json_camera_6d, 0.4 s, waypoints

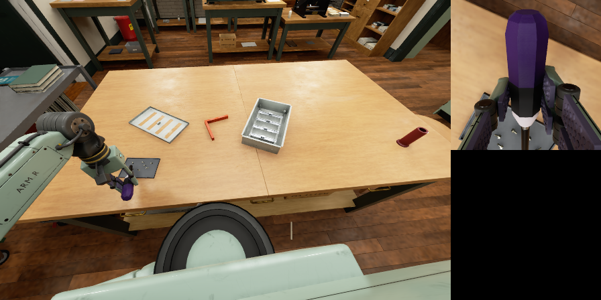R -335 115 516, 7 68 73, -88 39 -28, 30. Base. Head -8 54. Camera 1328, 0 -59 -81
{"arm": {"position": [-0.335, 0.115, 0.516], "rotation": [0.478, 0.622, -0.620, -0.876, 0.392, -0.282], "gripper": 0.030}, "base": [0.000, 0.000, 0.000], "head": [-0.138, 0.942]}

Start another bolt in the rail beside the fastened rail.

{"arm": {"position": [-0.335, 0.118, 0.521], "rotation": [0.480, 0.622, -0.618, -0.875, 0.392, -0.285], "gripper": 0.000}, "base": [0.000, 0.000, 0.000], "head": [-0.138, 0.941]}
